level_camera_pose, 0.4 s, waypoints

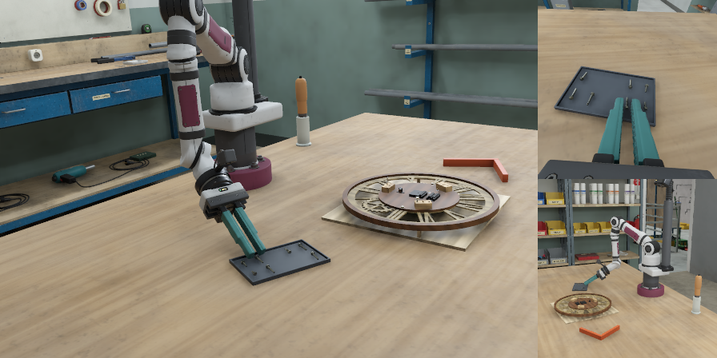R -50 408 849, 46 53 -71, -84 0 -55, 11. Camera 428, -2 31 95, 100 6 0
R487602462546553429416500445011

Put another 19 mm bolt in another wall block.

R487603462547553429416501446011
